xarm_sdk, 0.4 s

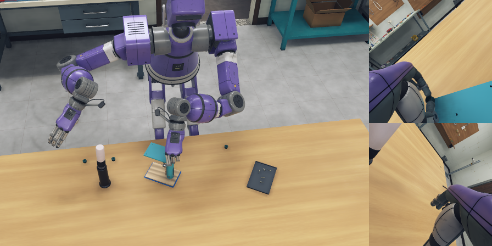R 391 -513 188, -18 -38 -91, 88 -48 3, 96, tips 15 -12 123, 21 105 125, 4 106 125, -13 106 122. L 555 -108 149, 3 -1 -100, -96 26 -3, 4, tips 17 -33 106, 18 -60 108, 6 -45 63, -10 -43 55. Base. Camera 1502 -246 1362, -68 13 -72, 17 99 3
right.set_servo_cartesian([390.8, -513.2, 187.8, 178.1, 24.8, 60.5])
right.set_gripper_position(850)
right.move_thumb(15.2, -12.0, 123.1)
right.move_index(20.9, 104.6, 124.6)
right.move_middle(4.1, 106.4, 125.2)
right.move_ring(-12.7, 106.5, 121.6)
left.set_servo_cartesian([554.9, -107.8, 149.1, -178.1, 0.0, -105.2])
left.set_gripper_position(35)
left.move_thumb(17.1, -33.2, 106.0)
left.move_index(18.1, -59.5, 107.9)
left.move_middle(6.3, -44.8, 63.0)
left.move_ring(-10.2, -43.1, 55.5)
base.move(0.0, 0.0, 0.0)

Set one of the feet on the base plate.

right.move_thumb(15.1, -12.0, 123.1)
right.move_index(21.0, 105.9, 124.4)
right.move_middle(4.2, 105.9, 125.0)
right.move_ring(-12.7, 106.6, 121.6)
left.set_servo_cartesian([555.0, -108.3, 140.2, -178.2, 0.1, -105.2])
left.set_gripper_position(0)
left.move_thumb(17.1, -36.2, 105.0)
left.move_index(19.2, -53.9, 105.2)
left.move_middle(6.3, -44.9, 63.0)
left.move_ring(-10.2, -42.6, 55.5)
base.move(0.1, -0.2, 0.0)
